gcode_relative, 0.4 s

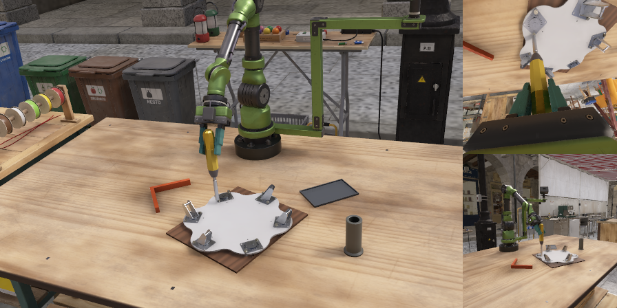R 386 12 193, 58 5 -81, -9 100 0, 34. Camera 1437 589 783, -80 -39 -45, -39 92 -10

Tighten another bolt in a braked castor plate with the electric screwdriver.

G91 G1 X2.1 Y-1.2 Z0.3 A0.0 B0.0 C0.0 S0.3
